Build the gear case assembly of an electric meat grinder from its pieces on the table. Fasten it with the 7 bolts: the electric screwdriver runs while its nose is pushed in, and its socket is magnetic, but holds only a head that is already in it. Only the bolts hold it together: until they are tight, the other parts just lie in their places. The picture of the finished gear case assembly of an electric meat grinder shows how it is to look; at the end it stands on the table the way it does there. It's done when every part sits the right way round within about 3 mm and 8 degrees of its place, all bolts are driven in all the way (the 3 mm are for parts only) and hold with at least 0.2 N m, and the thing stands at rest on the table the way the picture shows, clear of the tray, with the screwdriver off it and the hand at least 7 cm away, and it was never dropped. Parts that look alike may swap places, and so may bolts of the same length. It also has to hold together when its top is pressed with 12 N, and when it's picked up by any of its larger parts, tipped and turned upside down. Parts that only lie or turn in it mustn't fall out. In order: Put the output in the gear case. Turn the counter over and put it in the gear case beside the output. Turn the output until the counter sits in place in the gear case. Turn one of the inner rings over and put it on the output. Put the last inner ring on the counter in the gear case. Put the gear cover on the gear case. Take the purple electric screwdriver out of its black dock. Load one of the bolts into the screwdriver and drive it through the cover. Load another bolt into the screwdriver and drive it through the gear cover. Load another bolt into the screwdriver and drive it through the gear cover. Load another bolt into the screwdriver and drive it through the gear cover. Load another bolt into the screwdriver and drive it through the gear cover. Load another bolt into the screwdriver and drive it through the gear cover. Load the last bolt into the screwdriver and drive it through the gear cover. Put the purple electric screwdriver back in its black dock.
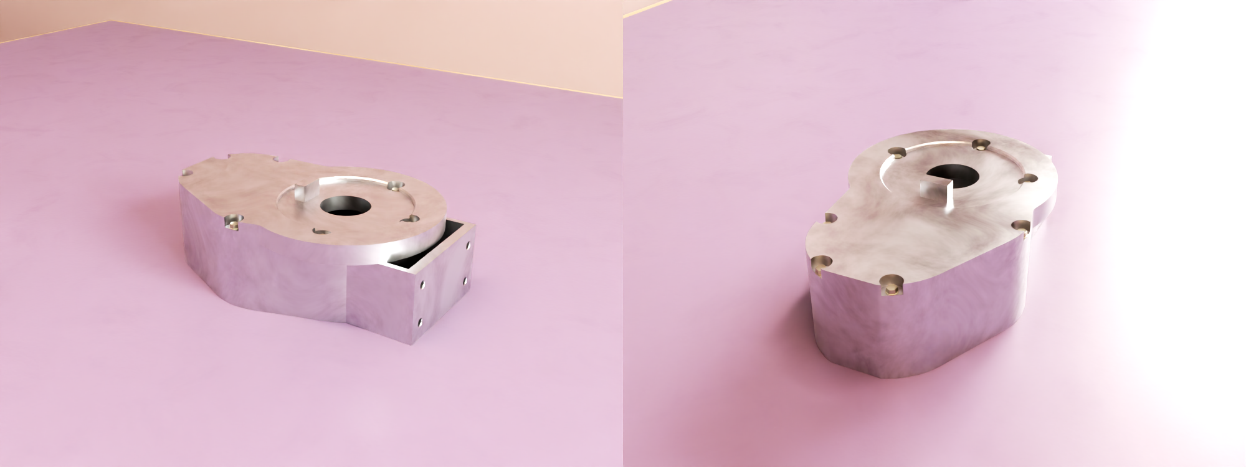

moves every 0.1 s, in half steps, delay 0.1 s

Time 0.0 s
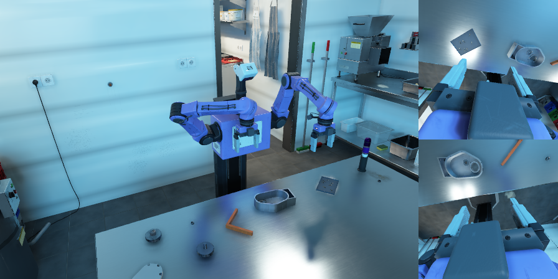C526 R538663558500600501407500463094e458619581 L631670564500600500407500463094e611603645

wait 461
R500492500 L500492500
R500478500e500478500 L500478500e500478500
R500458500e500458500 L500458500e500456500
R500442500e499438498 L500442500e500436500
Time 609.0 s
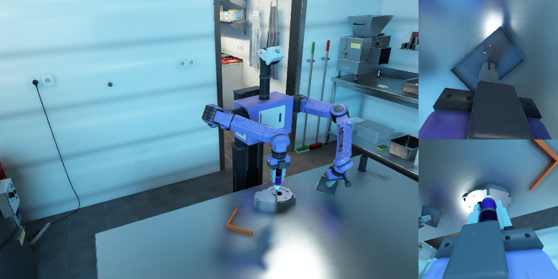C526 R572694534500600500402500479035e500618572 L657740583493591542599500515002e681652632

hold
R500508500
hold
L499496498
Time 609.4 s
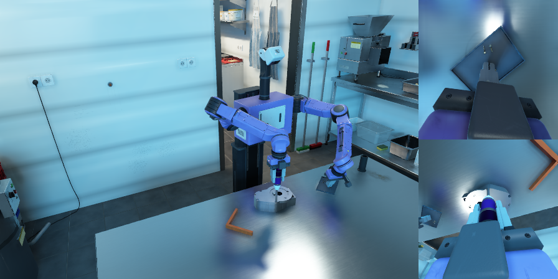C526 R572694534500600500402500479035e503613575 L657740583493591541599500515002e681652632

R499508498 L499488498
R500508500 L499474498497494499500
L497466497495484498500
L489464493490466497500
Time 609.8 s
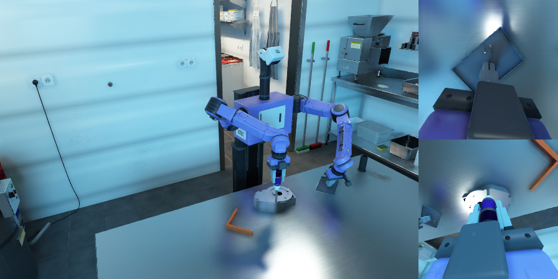C526 R572695534500600500402500479035e503613575 L657737583493591541598500517002e682650633

L481470490485448495500
R500508500 L477478485482430492500e529470532
L474488482479418489500
R500508500 L476492481477410485500
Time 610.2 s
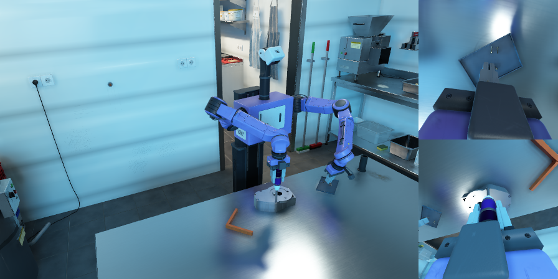C526 R572695534500600500402500480035e503613574 L654732581486595529588499548002e687644638

L476494481479408482500
L476494481482408479500
R497510499 L477494483485406478500e480444499
L479492484489406474500
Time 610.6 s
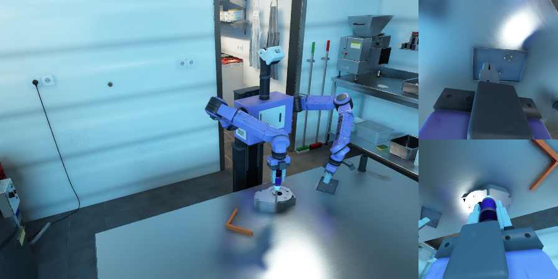C526 R572695534500600500402500480035e503613574 L650731578486599509550499587002e686635640

L480492486492406473500
L481492488499406473500e432440465
L481494490502406471500
R500508500 L482494492505406473500
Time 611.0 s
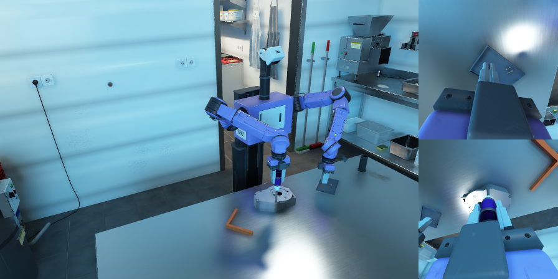C526 R572695534500600500402500480035e503613574 L646730576500600501496499600002e676625635

L481492494508406474500
R500510500 L480490497512406474500e414484461
L478490497517408477500
L476492498520408478500
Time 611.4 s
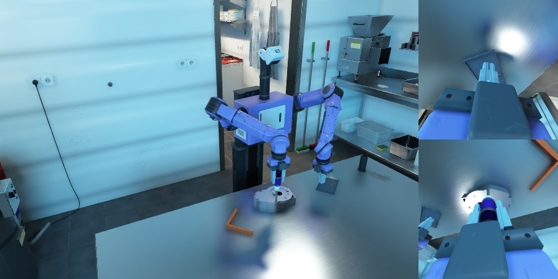C526 R572695534500600500402500480035e503613574 L643728576513599510443499582002e660621628

L473492497521408482500
L471492498524406485500
L470492498526406489500
L468492499527406492500e480550475
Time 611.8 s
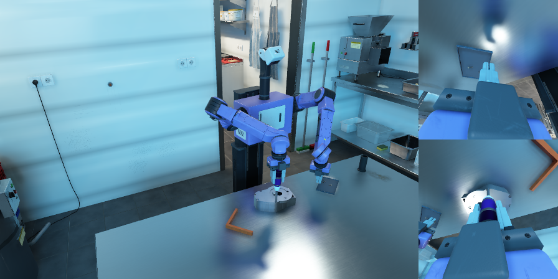C526 R572696534500600500402500479035e503613574 L638727575512595530408499539002e650626622

L467490497528408496500
L464490496529408502500
L464492494527406505500
L461492493527406509500
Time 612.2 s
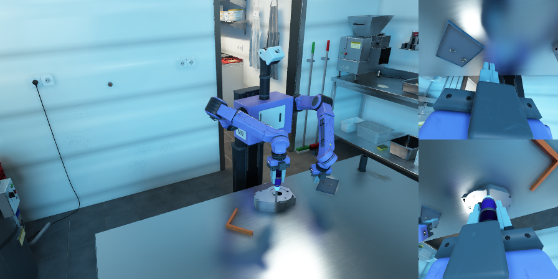C526 R572696534500600500402500479035e503613574 L632725575492588547401499485002e649634619

L461492491526406512500
L462494488525406516500
L461496487521406518500
L460498485519406523500
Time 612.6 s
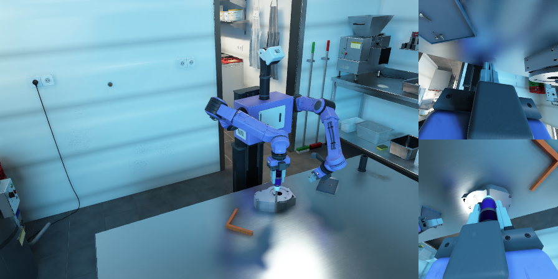C526 R572696534500600500402500480035e503613574 L625724573459579546425499434002e655637620

L459498481515406524500
L462498478511406526500
L464498477508408527500
R500510500 L470500477503412526500
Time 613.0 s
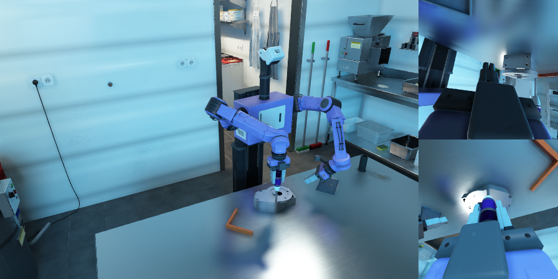C526 R572696534500600500402500480035e503613574 L618723570429567521471499404002e666634625

L475500479502420523500
L483502483500438517500
L490502489500456511500
L495502493498476507500
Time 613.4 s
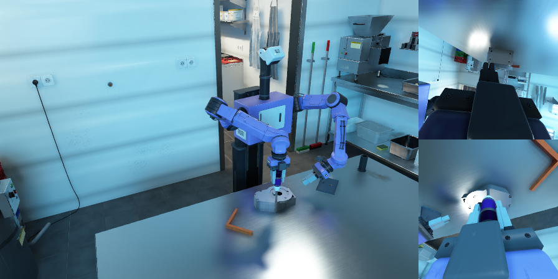C526 R572696534500600500402500480035e504613574 L614723566419557487515500401002e675633631

hold
hold
hold
hold
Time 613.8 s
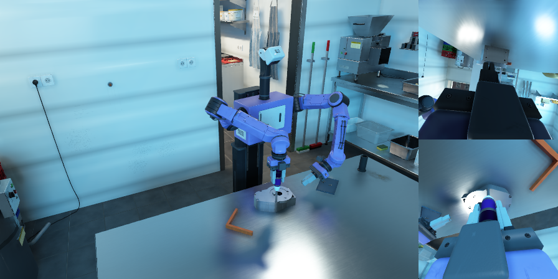C526 R572696534500600500402500480035e504613574 L614723566419555481522500403002e677633632

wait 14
R499506498
R499502498
R499494498
R498484501
R501474502
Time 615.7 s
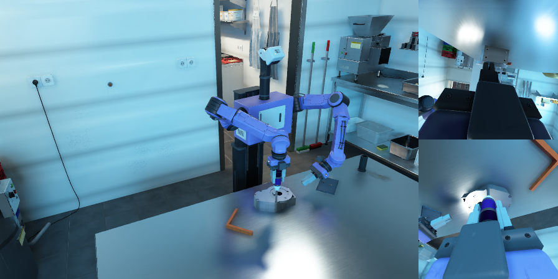C526 R572695534500600500402500480035e503613575 L614723566419555481522500403002e677633632

R506460504500498500500
R520452514500492500500
R538452529500486500500
R561462546500480500500e533482503
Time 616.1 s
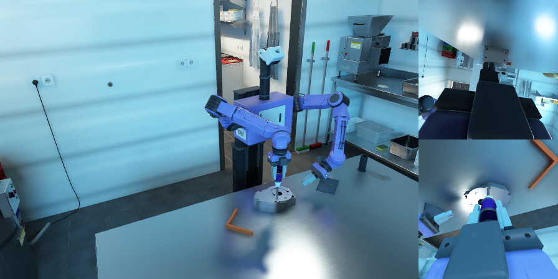C526 R574688536501600501403501476035e504610576 L613723566419555481522500403002e677633632

R581470560500474500500
R594480570500470500500
R598484575500466500500e567484497
R600486576500466500500
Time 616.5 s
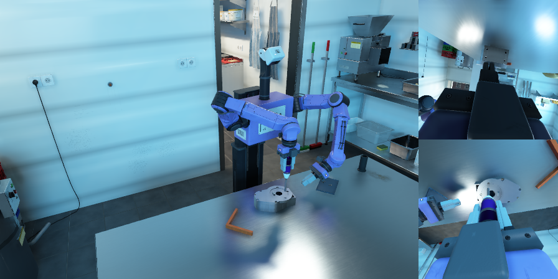C526 R589684546500600500408500460035e514606576 L614723566419555481522500403002e677633632

R599486573500464500500
R594488566499466498500e572494499
R588490561501470497500
R572492551501476497500
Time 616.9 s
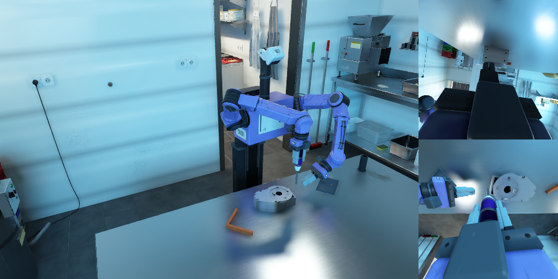C526 R606682558500600500418500442035e527605576 L614723566419555481522500403002e677633632

R552494538500482500500
R532494523500490500500
hold
hold
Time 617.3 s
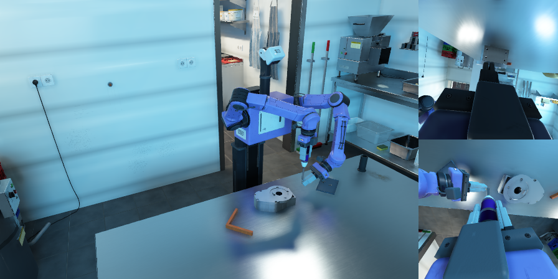C526 R613682563500600501423500436035e533604577 L614723566419555481522500403002e677633632

hold
hold
hold
hold
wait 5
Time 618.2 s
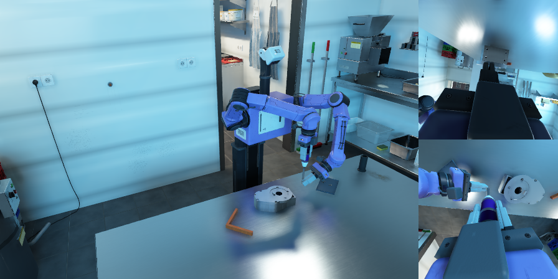C526 R613682563500600501423500436035e533604577 L614723566419555481522500403002e677633632

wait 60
R499502504
R501506508
R500512511
R500514513
R500514511
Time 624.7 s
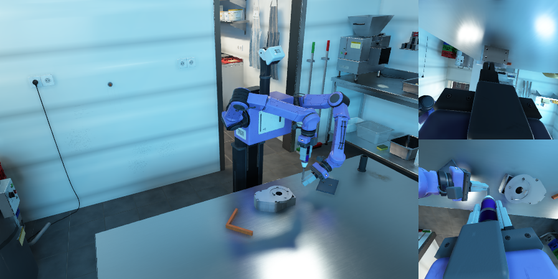C526 R613684564500600501423500436035e534605577 L614723566419555481522500403002e677633632

R500510506
R498506501
R499504498
R500502500
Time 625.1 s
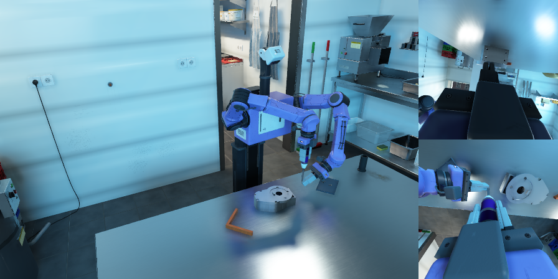C526 R613686565500600501423500436035e534605577 L614723566419555481522500403002e677633632

hold
R499500504
R498500505e494506496
R497500503
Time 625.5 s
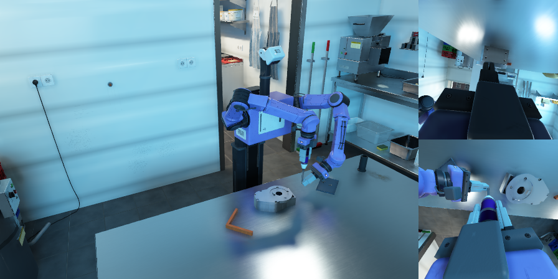C526 R613686565500600500423500436035e534605577 L614724566419555481522500403002e677633632

R496500499
R497500497500502500500
R499500498500506500500
R502500499 L501498502
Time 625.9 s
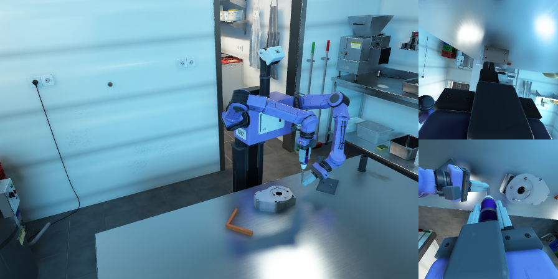C526 R613686565501600501422501437035e533606576 L613724566419555481522500403002e677633632

hold
R501500502498496501500
R499498503498490501500
R498498501498490501500
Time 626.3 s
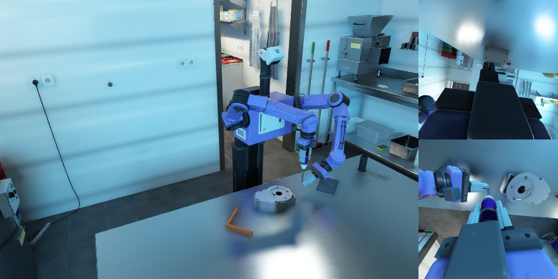C526 R613686565500600501423501436035e534606576 L614724566419555481522500403002e677633632

hold
R499498498500500500500
R500498500500504500500
hold
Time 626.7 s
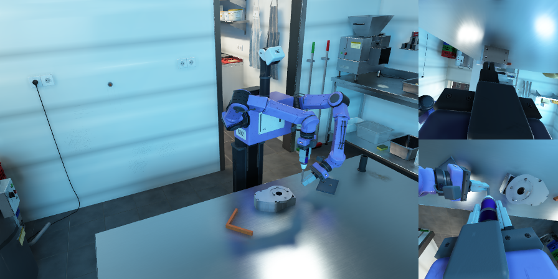C526 R613686565500600501424501435035e533606576 L614723566419555481522500403002e677633632

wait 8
R500500500
hold
hold
hold
hold
hold
R498498501
R498496501
R498494501
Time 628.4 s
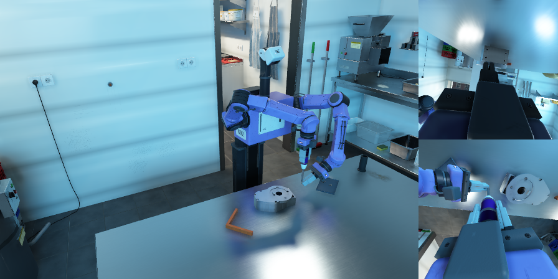C526 R613686565500600501423501436035e533606576 L614724566419555481522500403002e677633632

hold
R500496500
R500496500498500501500
hold
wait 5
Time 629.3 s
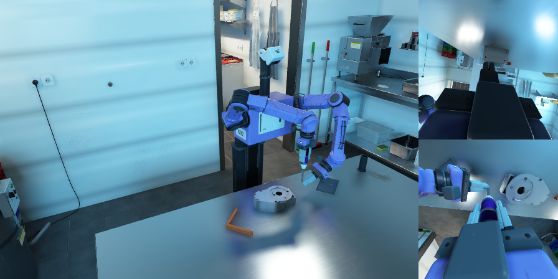C526 R613686565501600501423501436035e533606576 L614723566419555481522500403002e677633632

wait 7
L500500500500500500515
R500498500 L500500500500500500506
L503500501
L508500504
L519500506499502498504
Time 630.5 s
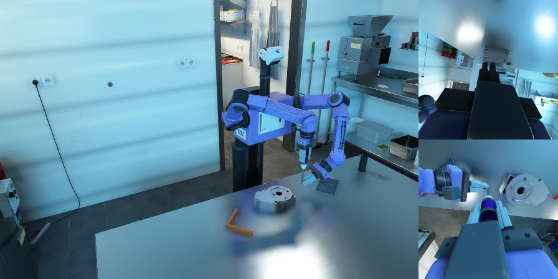C526 R613686565500600500423500436035e534606576 L614723566419555481522500403006e677633632

L532500512501510496500
R498498501 L542500517501524491500
R494496500 L547502523501544485500
R482492498 L546504528500562477500
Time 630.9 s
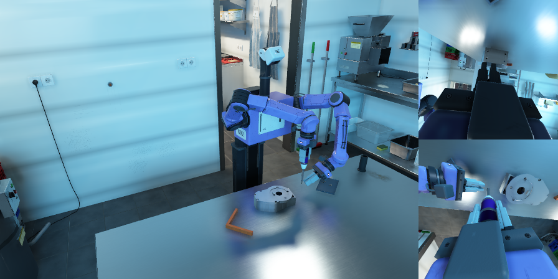C526 R613686565500600500423500436035e533605576 L619724568419557488514499401009e676632632

R464490496 L545504530498578471500
R442490491 L544506533495588468500
R416492486e418502498 L543506531490592467500
R397494480 L544508529486594467500
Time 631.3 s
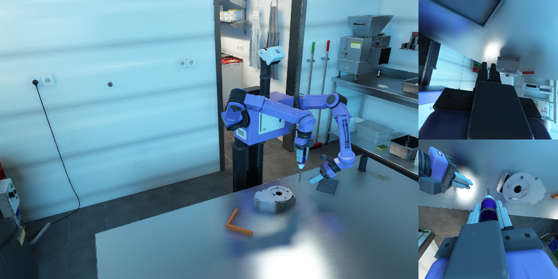C526 R606685564500600500423500436035e525605577 L627724573432570521469498405009e667633626

R383496477 L546506526483594470500
R378496476 L546504522477594472500
R379496478e382528515 L547502519475594477500
R382498481 L549502516472594481500
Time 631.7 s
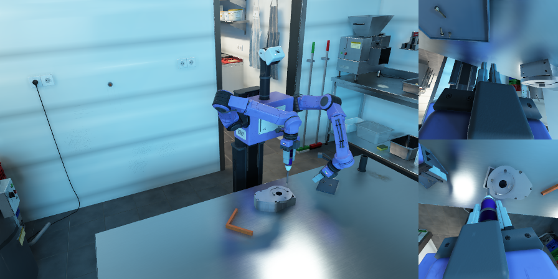C526 R586685560501600500423501436035e505607578 L635726578463583541424498435009e659630623

R385502482 L548502514469594486500
R389504483 L545502513468594488500
R405506486e410556522 L545502511466594493500e505448526
R426510489e428560513 L543500508465592498500
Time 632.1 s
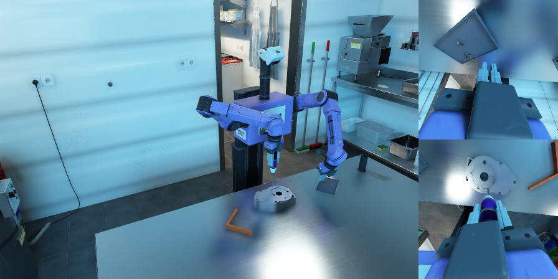C526 R567685557501600500423501436035e486616583 L643726580493593537401498486009e656622626

R451512494 L543500506467592503500
R471510498e470538500 L540500505467592508500
L537500508469592514500
L533500509470592517500
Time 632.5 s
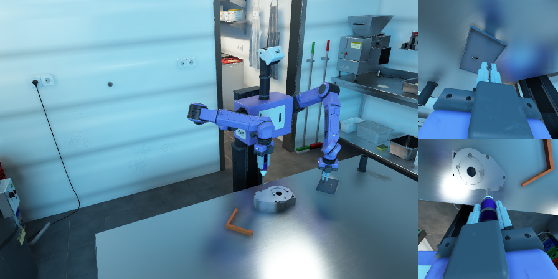C526 R558687556501600500423501436035e479623583 L651727581506598517408499540009e664615633

L529500509473592520500e594506564
L527500509477592523500
L523502511480592526500
L519508510483592530500
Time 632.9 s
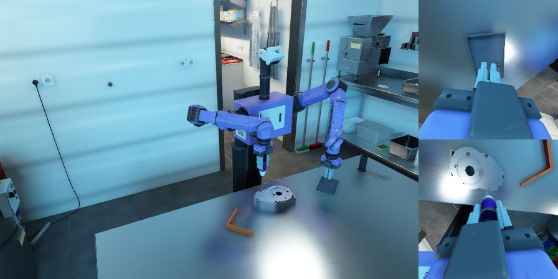C526 R558687556500600500423500436035e479624583 L656727583498600500444499583009e681618644

L510516509488592532500
L503522508493590532500
L498526507496586531500
L498526505500576528500
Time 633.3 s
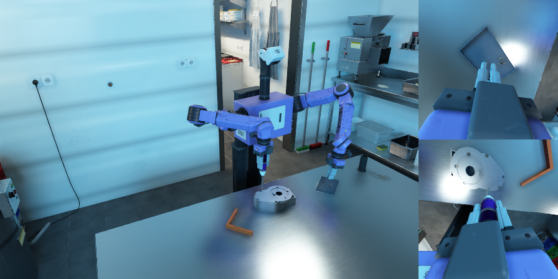C526 R558687556500600500423500436035e479624583 L657729584479598500495499600009e693631650

L498520505501558521500
L498514505501538515500
L498506505501520508500
L499502503
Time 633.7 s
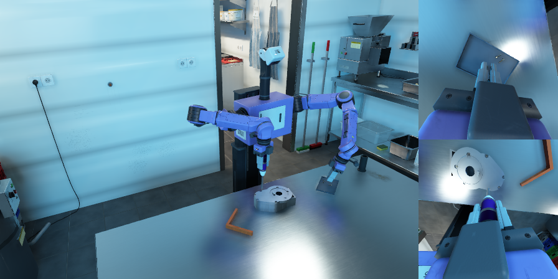C526 R558687556500600500423500436035e479624583 L657733585468594509528500596009e695639649

hold
hold
L500500500
hold
hold
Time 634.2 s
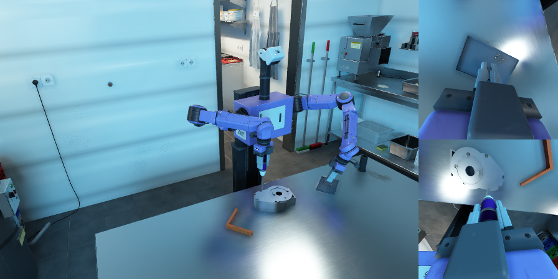C526 R558687556500600500423500436035e479624583 L657733585468594510530500595009e694639649

hold
hold
hold
hold
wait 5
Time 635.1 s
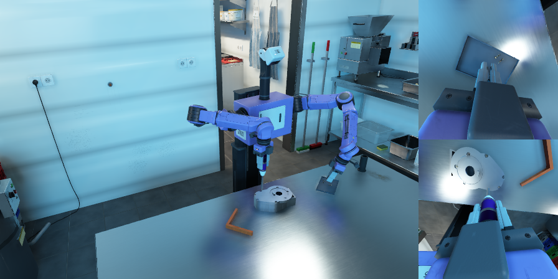C526 R558687556500600500423500436035e479624583 L657733585468594510530500596009e694639649

hold
hold
hold
hold
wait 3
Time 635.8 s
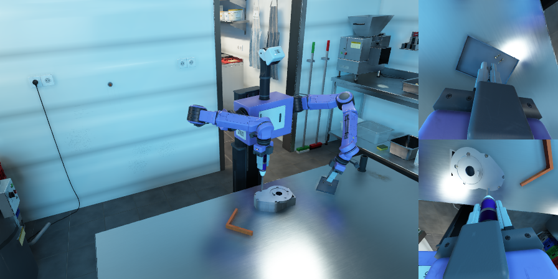C526 R558687556500600500423500436035e479624583 L657733585468594510530500596009e694639649

hold
hold
hold
hold
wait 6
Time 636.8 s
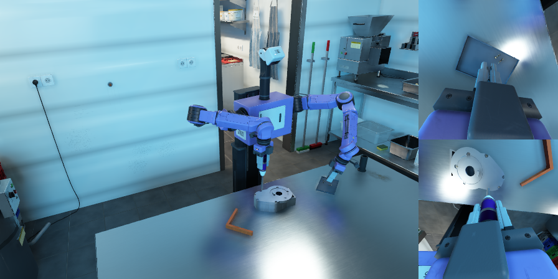C526 R558687556500600500423500436035e479624583 L657733585468594510530500596009e694639649

R498500501
R497506503 L500506500500498500500
R494512506 L500514500
R494516506 L500526500500496500500
R495516504 L500532500498494501500
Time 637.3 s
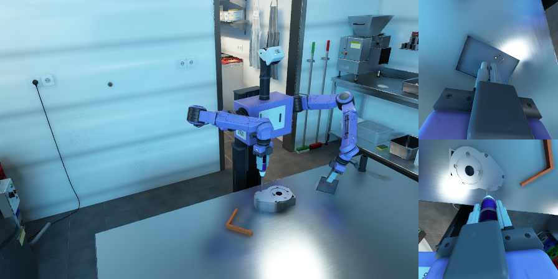C526 R558689556500600500423500436035e478625584 L657735585468594510529500596009e694640648

R498512501 L500530500e504520499
R502506499 L501524502
R503502501 L501516502
R501500504 L500510500
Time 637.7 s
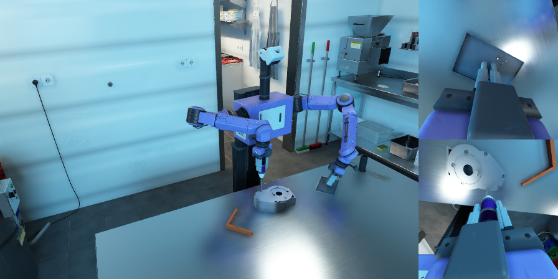C526 R557691556500600500423500436035e478625583 L657740585467594508526501596009e695643648

R499500504
R497500503 L498502501500500500503
L498502501500500500503
R497500499 L498502501500500500490
